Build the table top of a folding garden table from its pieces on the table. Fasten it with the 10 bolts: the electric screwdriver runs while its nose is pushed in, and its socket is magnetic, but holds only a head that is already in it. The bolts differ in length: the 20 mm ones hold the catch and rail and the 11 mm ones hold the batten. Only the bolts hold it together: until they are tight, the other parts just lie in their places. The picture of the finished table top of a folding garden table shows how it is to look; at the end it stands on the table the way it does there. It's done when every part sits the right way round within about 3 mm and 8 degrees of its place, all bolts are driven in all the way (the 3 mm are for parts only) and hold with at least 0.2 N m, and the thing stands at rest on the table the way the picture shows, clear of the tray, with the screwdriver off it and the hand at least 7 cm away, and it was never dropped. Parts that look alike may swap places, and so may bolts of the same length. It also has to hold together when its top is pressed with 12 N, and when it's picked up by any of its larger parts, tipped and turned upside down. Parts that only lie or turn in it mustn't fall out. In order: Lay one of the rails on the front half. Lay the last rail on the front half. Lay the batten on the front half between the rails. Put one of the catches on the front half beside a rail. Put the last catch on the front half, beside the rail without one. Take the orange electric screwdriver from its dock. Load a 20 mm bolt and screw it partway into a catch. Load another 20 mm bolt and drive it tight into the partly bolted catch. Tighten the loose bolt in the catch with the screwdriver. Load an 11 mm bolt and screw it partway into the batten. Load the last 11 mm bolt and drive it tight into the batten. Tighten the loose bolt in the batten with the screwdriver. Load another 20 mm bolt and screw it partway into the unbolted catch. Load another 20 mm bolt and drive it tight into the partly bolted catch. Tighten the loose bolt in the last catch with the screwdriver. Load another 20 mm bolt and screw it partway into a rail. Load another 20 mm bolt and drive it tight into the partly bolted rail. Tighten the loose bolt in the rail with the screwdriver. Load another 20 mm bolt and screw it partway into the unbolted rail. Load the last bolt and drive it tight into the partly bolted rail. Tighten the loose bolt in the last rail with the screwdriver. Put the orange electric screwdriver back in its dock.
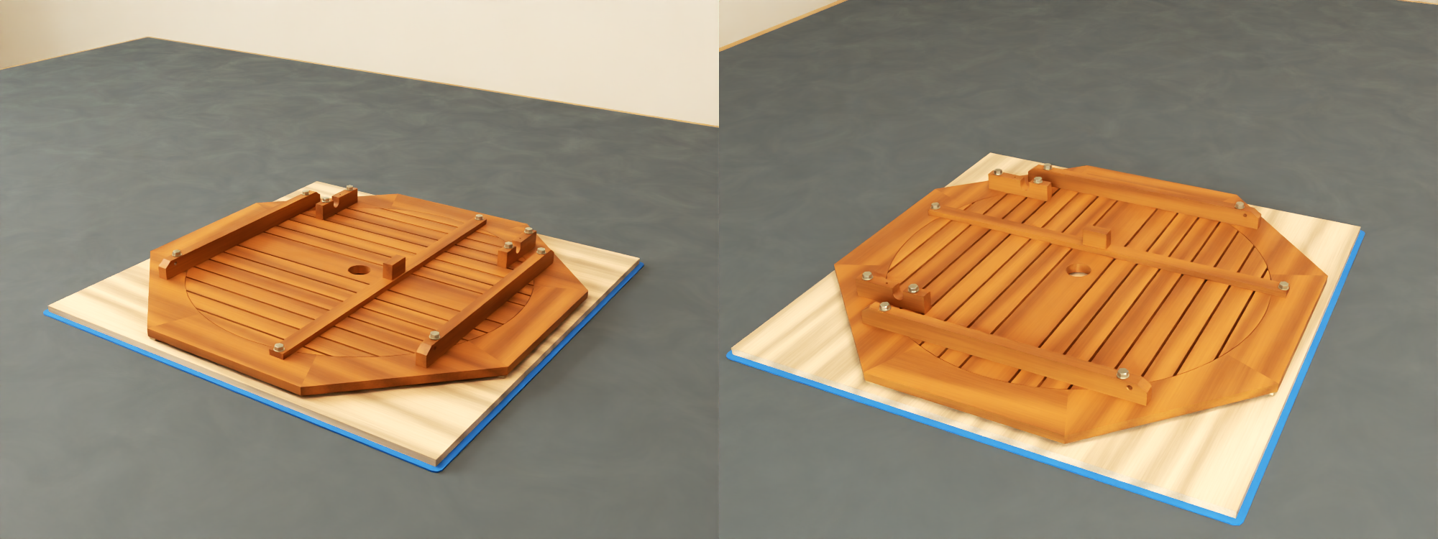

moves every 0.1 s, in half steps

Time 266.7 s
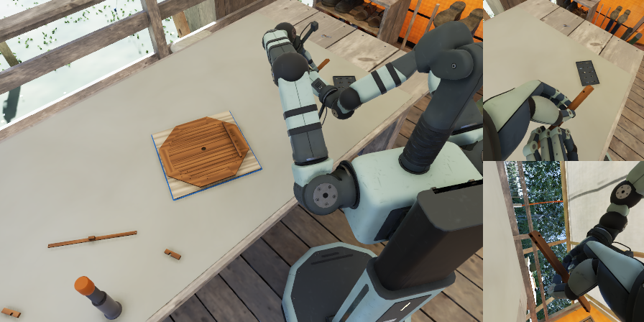C551 R543697496487550585434431531017t514519591i514560591m506537562r492533555e616643450 L552691502570564470515445418004t512469605i518452605m504453605r490454603e520632424

R506484471m500500501
R509478461
R509476459e493518507
R502478456500498500500e459464458
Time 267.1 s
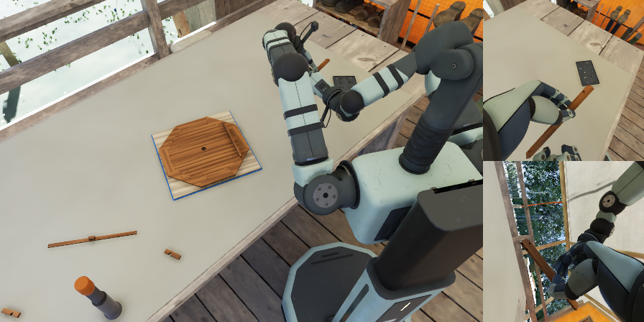C551 R545693488486551585434431531017t514519591i514560591m506537562r492534555e616646452 L552691502570564470515445418004t512469605i518452605m504453605r490454603e520632424

R505480464500500500500e435420411
R509482477e452438421
R508490485500504500500
hold
